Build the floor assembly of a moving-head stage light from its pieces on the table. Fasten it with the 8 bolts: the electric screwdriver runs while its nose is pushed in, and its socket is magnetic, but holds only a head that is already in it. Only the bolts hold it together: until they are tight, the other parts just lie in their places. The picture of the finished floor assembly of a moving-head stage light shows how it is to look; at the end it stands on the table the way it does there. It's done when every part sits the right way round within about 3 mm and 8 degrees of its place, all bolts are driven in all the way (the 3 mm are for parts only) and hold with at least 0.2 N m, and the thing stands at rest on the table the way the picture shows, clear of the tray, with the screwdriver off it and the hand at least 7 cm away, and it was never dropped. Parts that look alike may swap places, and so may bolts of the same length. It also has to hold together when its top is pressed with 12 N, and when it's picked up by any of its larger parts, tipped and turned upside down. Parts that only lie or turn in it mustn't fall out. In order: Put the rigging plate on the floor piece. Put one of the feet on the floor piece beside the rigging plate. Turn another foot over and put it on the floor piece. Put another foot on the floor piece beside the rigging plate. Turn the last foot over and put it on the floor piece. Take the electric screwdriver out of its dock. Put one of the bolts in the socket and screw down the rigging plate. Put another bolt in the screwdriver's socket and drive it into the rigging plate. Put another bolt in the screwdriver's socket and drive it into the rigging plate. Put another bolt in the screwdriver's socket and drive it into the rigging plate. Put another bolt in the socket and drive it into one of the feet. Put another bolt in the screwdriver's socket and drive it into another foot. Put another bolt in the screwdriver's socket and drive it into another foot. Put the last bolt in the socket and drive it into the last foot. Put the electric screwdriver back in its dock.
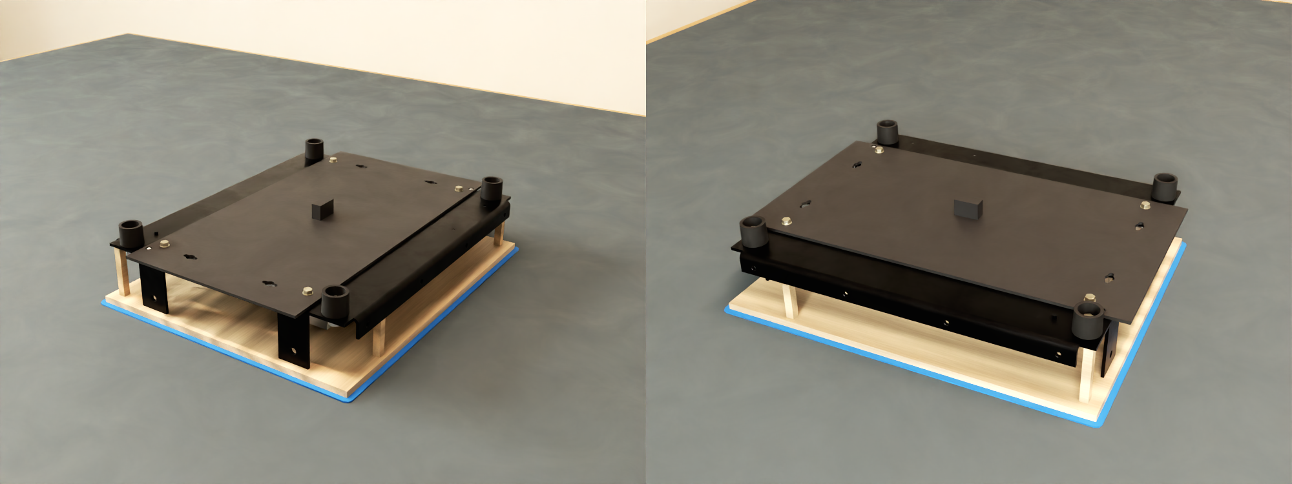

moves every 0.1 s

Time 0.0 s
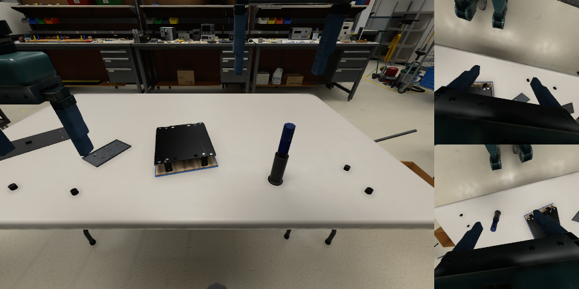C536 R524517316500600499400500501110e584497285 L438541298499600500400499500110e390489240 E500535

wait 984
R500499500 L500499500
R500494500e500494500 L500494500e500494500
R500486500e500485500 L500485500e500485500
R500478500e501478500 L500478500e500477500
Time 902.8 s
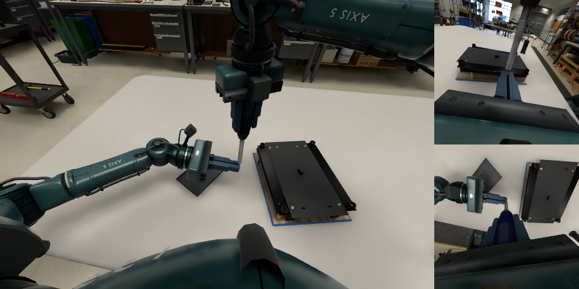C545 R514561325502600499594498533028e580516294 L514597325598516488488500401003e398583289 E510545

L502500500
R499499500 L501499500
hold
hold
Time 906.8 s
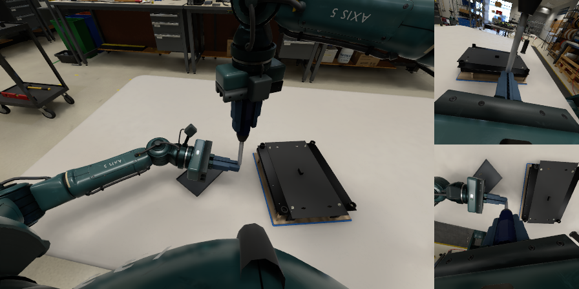C545 R514561326502600500594498533028e580515294 L514597325598516488488500401002e398583289 E510545

hold
hold
hold
hold
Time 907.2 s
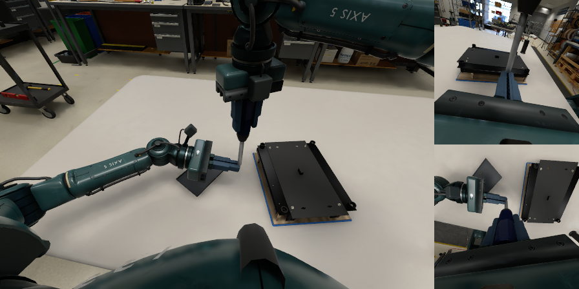C545 R514561325502600499594498533028e579515294 L515597325598516488488500401003e398583289 E510545

hold
hold
hold
R499501500
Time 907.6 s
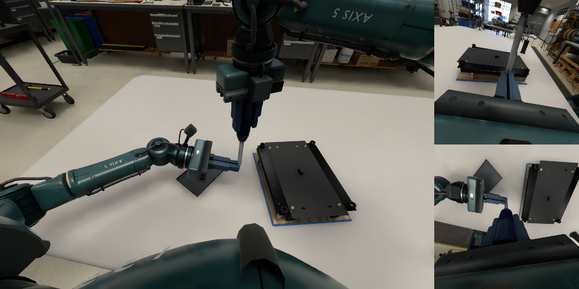C545 R514561325502600500594498533028e580515294 L515597325598516488488500401002e398584289 E510545

hold
R499500500
hold
hold
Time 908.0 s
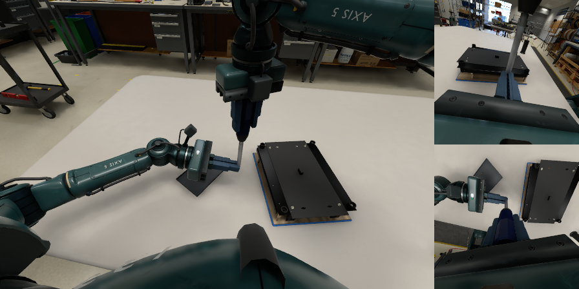C545 R514561325502600499594499533029e580515294 L515597325598516488488500401002e398583289 E510545

R498501501
hold
hold
R500500500
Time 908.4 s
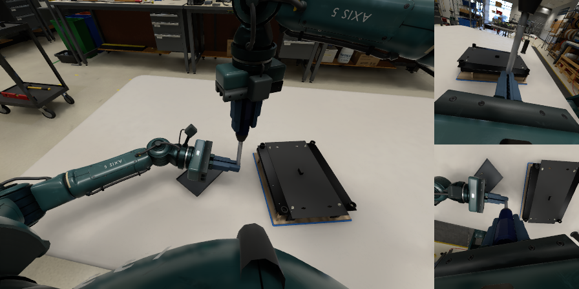C545 R513561325501600499594499533028e580516294 L515597325598516489488500401002e398583289 E510545

hold
hold
hold
hold
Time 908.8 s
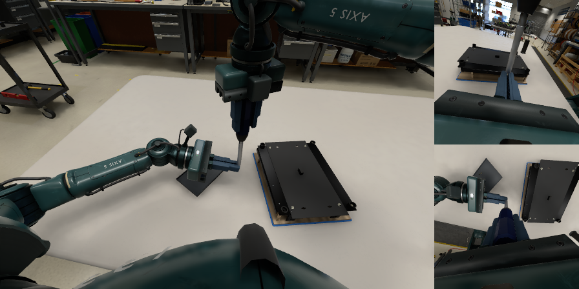C545 R514561325502600500594498533029e580515294 L514597325598516488488500401003e398583289 E510545

hold
hold
hold
hold
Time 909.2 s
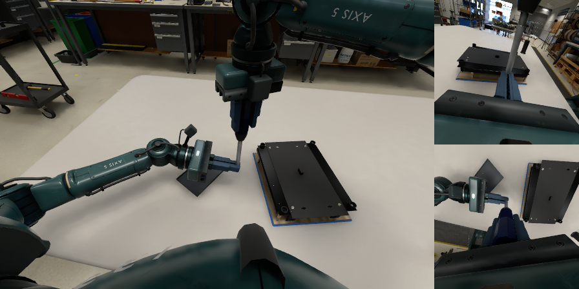C545 R513561325500600499594500533029e580516294 L515597325598516488488499401003e398583289 E510545

hold
hold
hold
hold
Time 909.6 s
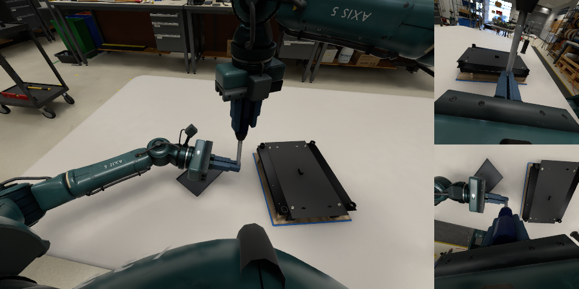C545 R514561325501600498594499533028e579516295 L515597325598516489489500401003e398583290 E510545

hold
hold
hold
hold
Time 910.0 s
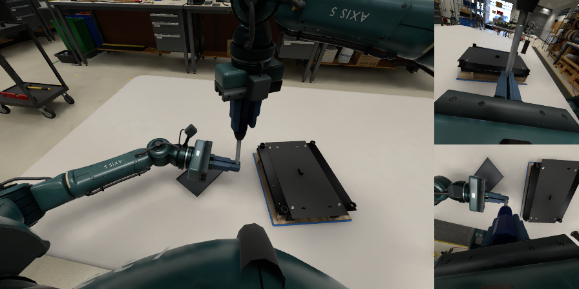C545 R513561325501600499594500533028e580516294 L514597325598516488488499401003e398583290 E510545

hold
hold
hold
hold
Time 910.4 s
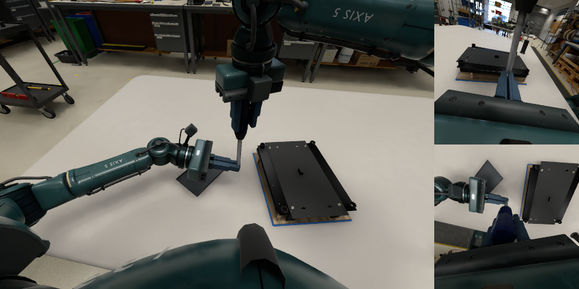C545 R513561325501600501594499533029e580515294 L515597325598516488488499401002e398583290 E510545

hold
R500502501
R502501501
hold
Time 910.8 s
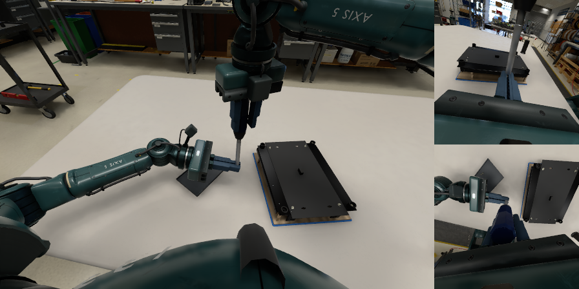C545 R513561325500600500594500533028e581516294 L515597325598516488488499401002e398583290 E510545

hold
R500502502
R501501501
hold
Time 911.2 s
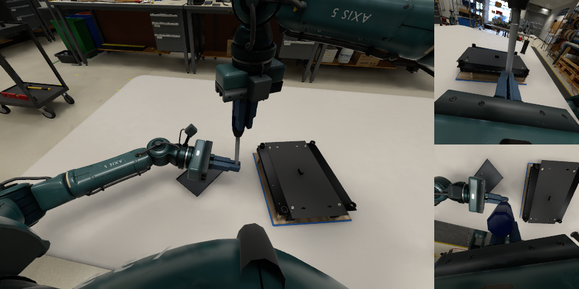C545 R513561325501600500594499533005e580516294 L515597325598516488488499401004e398583290 E510545

R500501501
hold
R500500500
hold
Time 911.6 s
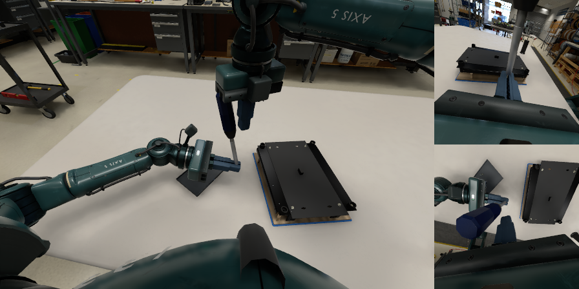C545 R513562326501600500594499533000e580516294 L515597325598516488488500401003e398583290 E510545

hold
R500500500
hold
hold
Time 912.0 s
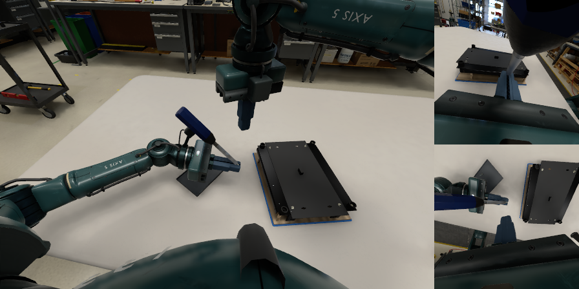C545 R514561325501600500594499533000e580516294 L515597325598515488488500401003e398584289 E510545

hold
L499500500500500501500
hold
hold
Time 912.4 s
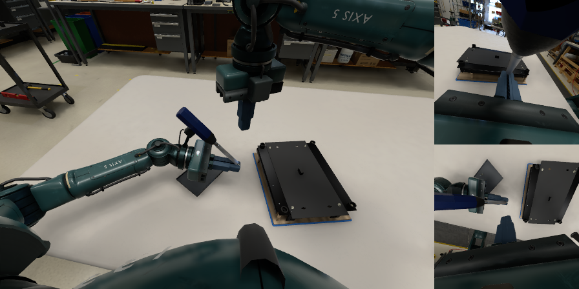C545 R513562325501600500594499533000e580516294 L515597325598515488488500401003e398583289 E510545

L500499500
hold
hold
hold
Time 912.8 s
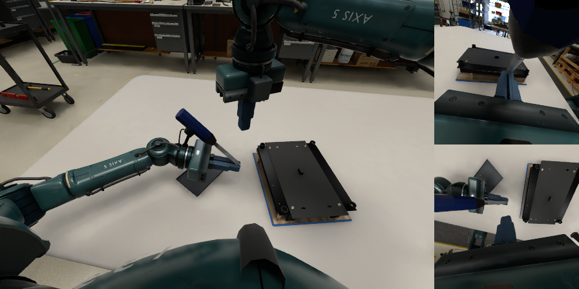C545 R513562325501600500594499533000e580516294 L515597325598515488488500401002e398583289 E510545

L500501500
L500500500
hold
hold
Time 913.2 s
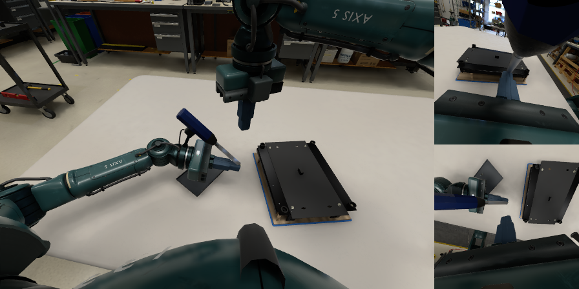C545 R513562325501600500594499533000e580516294 L515597325598515488488500401000e398584289 E510545

hold
hold
hold
hold
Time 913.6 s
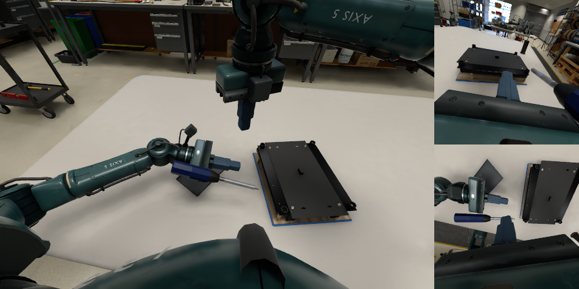C545 R513562325501600500594499533000e580516294 L515597325598515488488500401000e398584290 E510545

hold
hold
hold
hold
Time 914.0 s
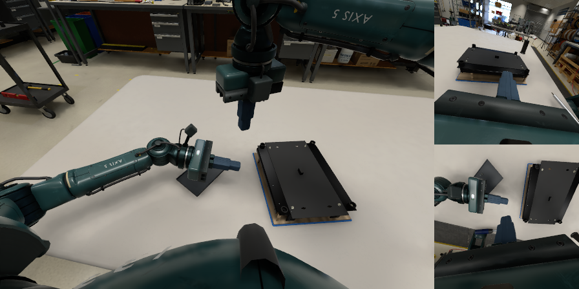C545 R513562326501600500594499533000e580516294 L515597325598516488488500401000e398583290 E510545

hold
hold
hold
hold
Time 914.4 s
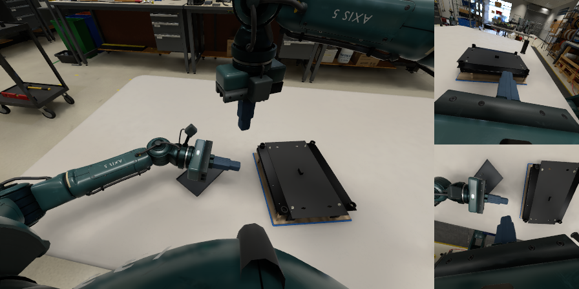C545 R513562325501600500594499533000e580516294 L515597325598516488488500401000e398583290 E510545

hold
hold
hold
hold
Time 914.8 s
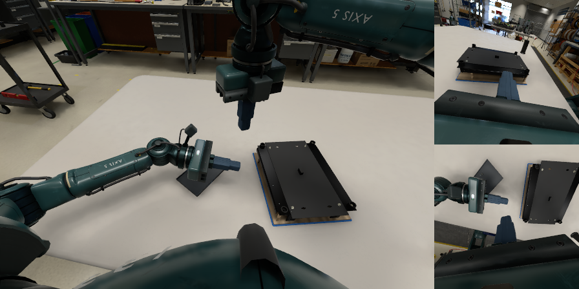C545 R513562325501600500594499533000e580516294 L515597325598516488488500401000e398583290 E510545

hold
hold
hold
hold
